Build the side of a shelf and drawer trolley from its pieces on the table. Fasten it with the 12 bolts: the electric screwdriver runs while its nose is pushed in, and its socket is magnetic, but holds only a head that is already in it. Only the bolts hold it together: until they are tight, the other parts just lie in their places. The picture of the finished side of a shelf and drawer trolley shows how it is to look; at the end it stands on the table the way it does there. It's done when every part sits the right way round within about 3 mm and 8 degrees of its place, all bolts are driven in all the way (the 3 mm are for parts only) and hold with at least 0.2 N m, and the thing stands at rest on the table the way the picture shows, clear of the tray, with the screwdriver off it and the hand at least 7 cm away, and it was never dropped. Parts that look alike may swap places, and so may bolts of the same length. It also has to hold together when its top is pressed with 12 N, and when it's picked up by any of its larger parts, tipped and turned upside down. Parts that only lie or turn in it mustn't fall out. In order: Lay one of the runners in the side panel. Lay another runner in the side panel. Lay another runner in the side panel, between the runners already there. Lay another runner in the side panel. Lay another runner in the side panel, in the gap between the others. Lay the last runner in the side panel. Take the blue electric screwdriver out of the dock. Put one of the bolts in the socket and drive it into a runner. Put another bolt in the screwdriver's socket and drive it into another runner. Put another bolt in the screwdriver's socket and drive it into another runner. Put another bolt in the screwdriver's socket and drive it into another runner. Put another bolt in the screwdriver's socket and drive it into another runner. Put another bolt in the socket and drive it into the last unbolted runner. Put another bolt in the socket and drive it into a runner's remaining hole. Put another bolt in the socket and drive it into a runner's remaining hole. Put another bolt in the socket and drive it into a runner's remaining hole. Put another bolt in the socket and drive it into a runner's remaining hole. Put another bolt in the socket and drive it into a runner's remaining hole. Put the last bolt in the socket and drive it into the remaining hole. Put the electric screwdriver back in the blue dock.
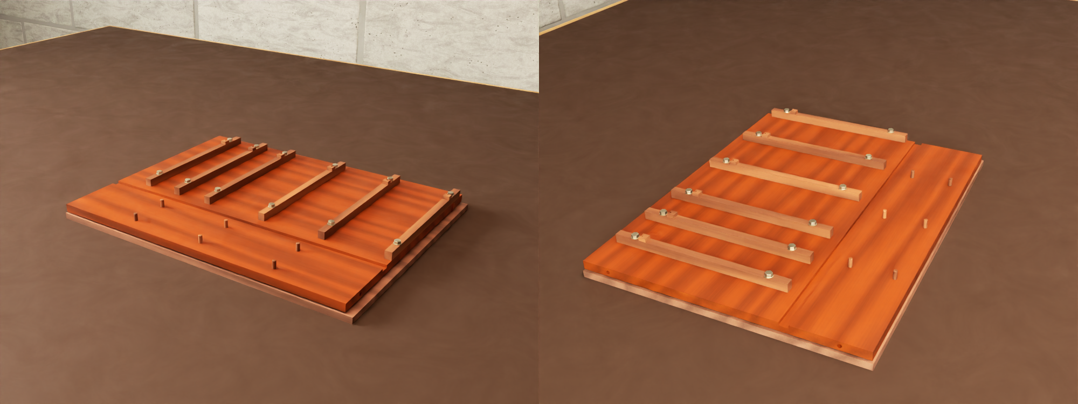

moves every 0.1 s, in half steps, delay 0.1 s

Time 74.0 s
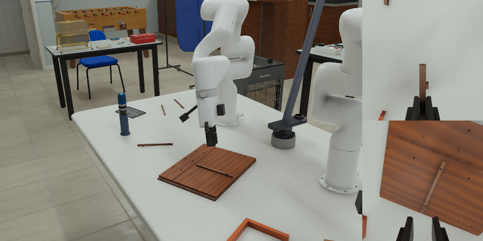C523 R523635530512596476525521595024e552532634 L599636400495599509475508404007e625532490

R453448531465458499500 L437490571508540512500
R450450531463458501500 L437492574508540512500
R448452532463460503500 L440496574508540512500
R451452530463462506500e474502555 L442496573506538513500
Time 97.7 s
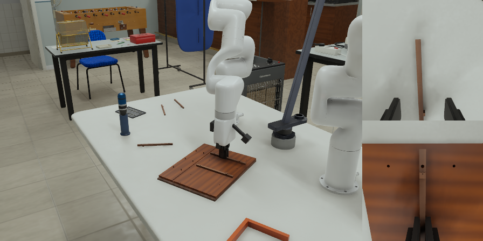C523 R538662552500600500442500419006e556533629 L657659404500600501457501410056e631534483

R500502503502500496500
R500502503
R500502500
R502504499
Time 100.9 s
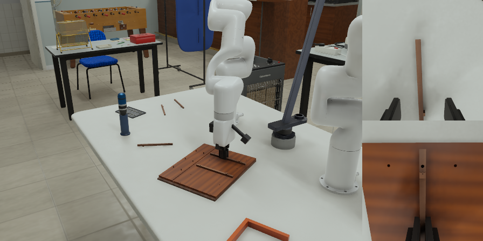C523 R538662552501600501442502419006e556533628 L657659404500600501457501410056e631534483

hold
hold
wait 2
Re490500501
hold
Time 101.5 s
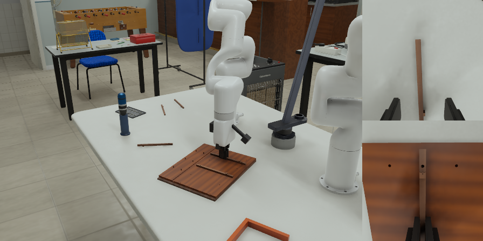C523 R538662552501600501442502419006e556533629 L657659404500600501457501410056e631534483

R500500500
R500502500
R500504500
R500504500
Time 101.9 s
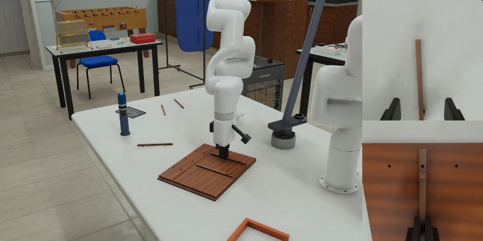C523 R538663552501600501442502419006e555533629 L657659404500600501457501410056e631534483

R500504500
hold
R500500500
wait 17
R500500500500500500514
hold
hold
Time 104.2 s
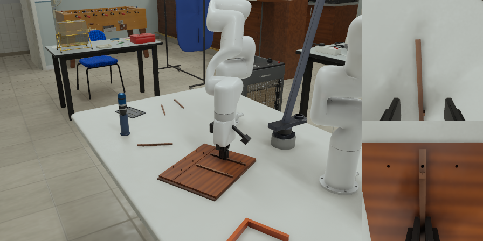C523 R538663552501600501442502419006e555533628 L657659404500600501457501410056e631534483

hold
hold
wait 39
L500500500500500500470
L504504499
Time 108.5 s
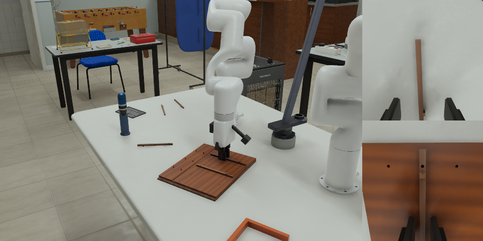C523 R538663552501600501442502419020e555533628 L657659404500600501457501410056e631534483

L509506498
L509508498500498500500
L509506498
L509508498
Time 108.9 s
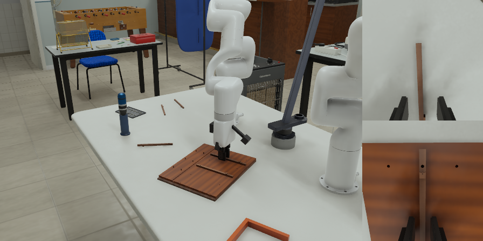C523 R538663552501600501442502419020e555533628 L658660404500600501457501410033e631534481

L510506496
L507506496
L510506496500498500500
L510506496
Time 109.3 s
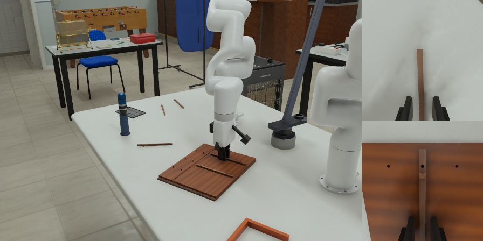C523 R538663552501600501442502419020e555533628 L660661403500600501458501409026e631535479

L510508496
L509508498
L509508498500498500500
L509506498
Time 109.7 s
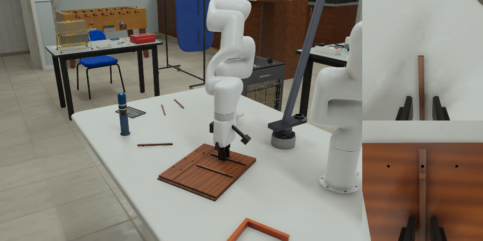C523 R538663552501600501442502419020e555533628 L662663403500600501459501409026e631536477

L507508499
L504508499
L503510500
L501508502
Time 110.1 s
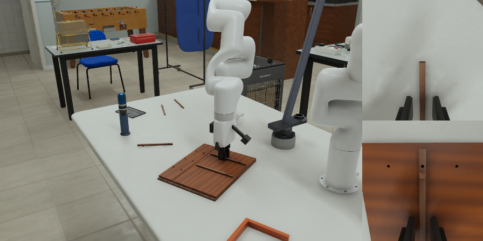C523 R538663552501600501442502419020e555533628 L663665402500600501459501409026e631537475

L501508502
L500508500
L500510500
hold
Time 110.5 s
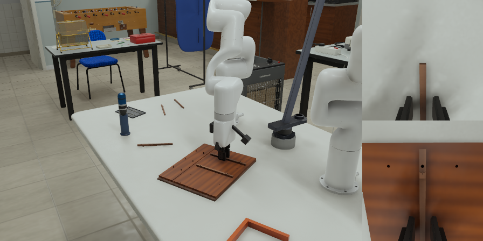C523 R538663552501600501442502419020e555533628 L664667403500600501459501409026e631537474

hold
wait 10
L500500500500500500474
hold
hold
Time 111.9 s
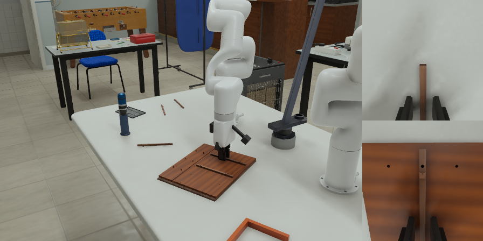C523 R538663552501600501442502419020e555533628 L664667403500600501459501409026e631538473

hold
hold
hold
hold
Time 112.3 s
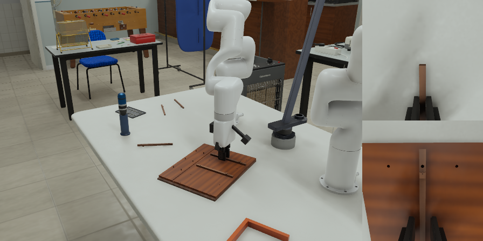C523 R538663552501600501442502419020e555533628 L664667403500600501459501409007e631538473

hold
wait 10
R500498500500500500504 L500498500
R500486500 L500480500
R500468500 L498458501
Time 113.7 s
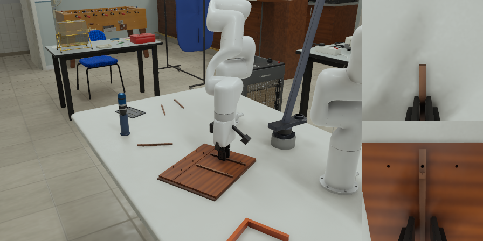C523 R538663552501600501442502419021e555533629 L664667403500600501459501409007e631537474

R500446500499504498500 L498440501500502500500
R496430501497510497500 L494434508503506500500
R487428501492528494500 L485424510504514502500
R480438499486548491500 L476418516507522505500
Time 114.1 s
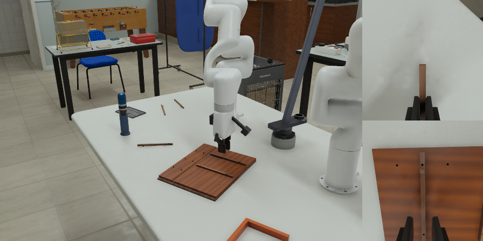C523 R538650552503600499437501422024e551530641 L663654404500600501457501410007e633532486

R475444496484560485500 L463416519508528506500
R472448493484562482500 L449428524511530506500
R466452492486562478500 L429454528512530508500
R462456493486562475500 L417474530511530509500
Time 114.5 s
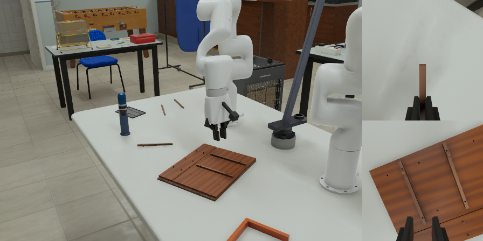C523 R533640552509599486413501451024e547529650 L655639407497600506441503419007e636530497

R457458493487562474500 L410488537508530509500
R455458492489560472500 L407492537507528508500
R454458490489558470500e488504526 L408494538508526509500
R454460493491558468500 L407492539509528511500
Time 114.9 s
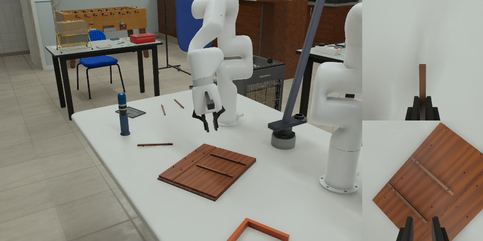C523 R524631550517594471402516493024e546530658 L637635415493599513425504433007e637529504

R457462493492556464500 L409490535506528510500
R457462493493556461500 L409492535506528510500
R455464494494554460500 L411492536506526510500
R457464493496550459500 L411490536505526512500
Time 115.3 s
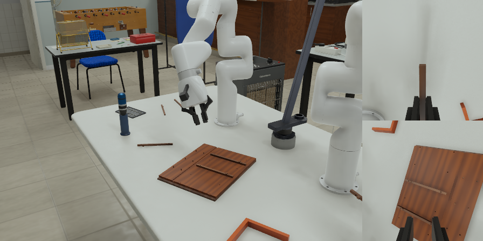C523 R514622549525586456415542532024e544530662 L618634423490598520413501451007e638529507

R454462493497548457500 L411494541505526512500
R454464493499548456500 L413498547506526513500
R462490478498540462500 L418498549506526513500
R473518460499528472500 L416496550505526514500
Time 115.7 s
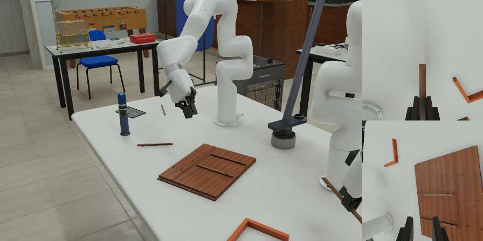C523 R504614547533574442453566558024e543530659 L597632433486595527405495470007e638529509

R490532458500514484500 L417496551503526513500
R493530468 L417500554505526514500
R498522483 L419496556505526514500
L423492552505526514500
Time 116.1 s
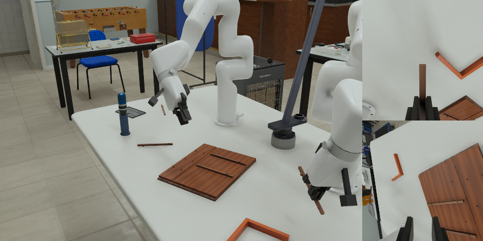C523 R501619540534571438466571562024e544530647 L581632443484593532402487487007e638529509

L424490556503526516500
L427494559503524516500
L428496563503524516500
L426496565503524516500
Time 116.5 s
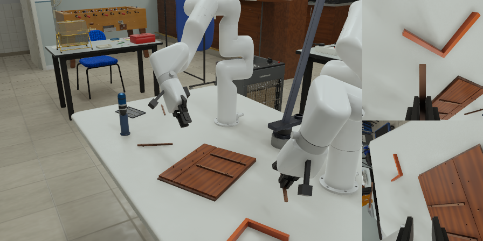C523 R501620539534571438466571562024e544530646 L563630457480590538403475507007e637529509

L429496565503524519500
L430494569503524519500
L435496568502524517500
L433496569502524517500
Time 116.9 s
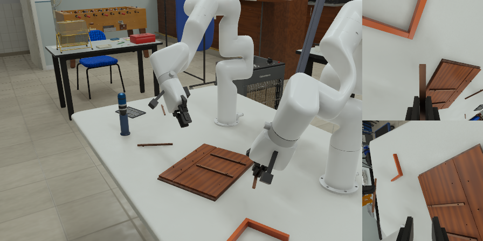C523 R501620539534571438466571562024e544530646 L549629471477587544410464524007e635529508

L433496572503522519500
L435494571502522520500
L433494569502522520500
L433496567502522520500
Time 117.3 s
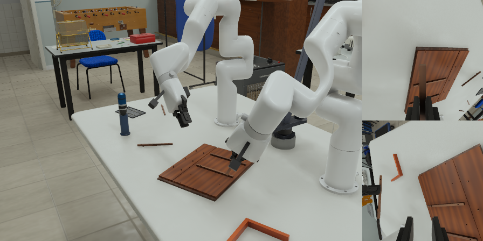C523 R501620539534571438466571562024e544530646 L534628487474583549421452538007e630529507

L433500567502522520500
L429500568499520520500
L432498571499520520500
L436494572500520521500
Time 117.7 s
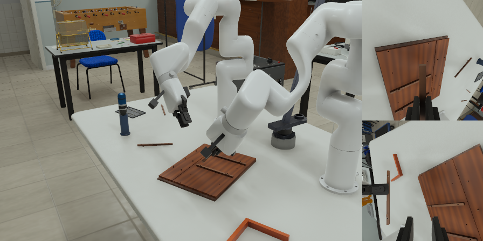C523 R501620539534571438466571562024e544530646 L522628499472579554434443549007e625530505

L438496568500520521500
L435498565500520521500
L433498567500520521500
L436494564500518521500
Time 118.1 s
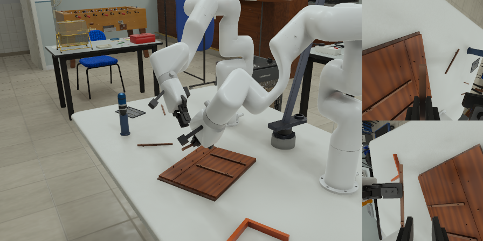C523 R501620539534571438466571562024e544530646 L508627515469575559451435558007e616531504

L450496546500512516500
L464498529499508511500
L481500512
hold
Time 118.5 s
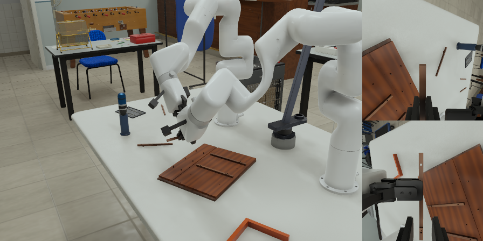C523 R501620539534571438466571562024e544530646 L497627525467571562465430562007e609533504

L500500500
hold
hold
hold
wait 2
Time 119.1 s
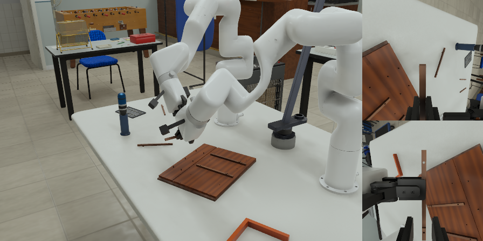C523 R501620539534571438466571562024e544530646 L497627526466571562466430562007e608533504

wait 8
R502504496
R504512489
R508520485
R508522482
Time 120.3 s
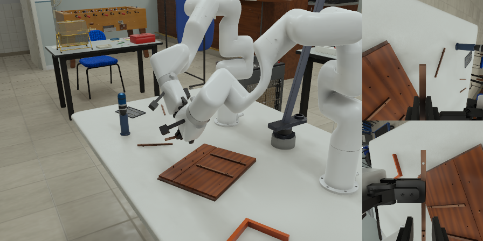C523 R501622537534571438466571562024e545530644 L497627526466571562466430562007e608533504

R507520483
R507514486
R503510492
R502508493
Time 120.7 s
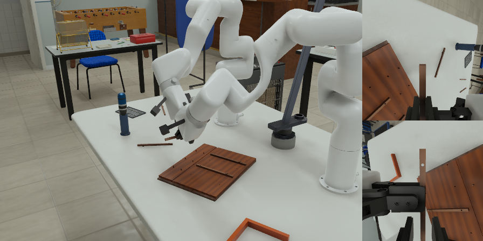C523 R503626534534571438466571562024e546531639 L497627526466571562466430562007e608533504

R502506496
hold
hold
hold
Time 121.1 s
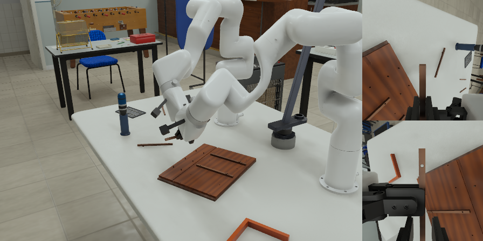C523 R503627534534571438466571562024e546531637 L497627526466571562466430562007e608533504

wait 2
R500500500499500498476
hold
R498500501500500500500
hold
